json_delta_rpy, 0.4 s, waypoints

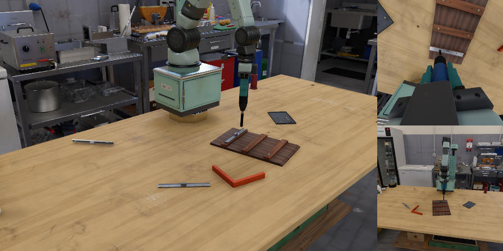R 332 9 205, 0 0 -100, 59 -81 0, 36. Camera 1220 -1065 647, -69 60 -40, 66 75 0

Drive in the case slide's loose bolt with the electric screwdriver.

{"arm": {"position": {"x": 0.0, "y": 0.8, "z": -5.7}, "grip": 0.00}}
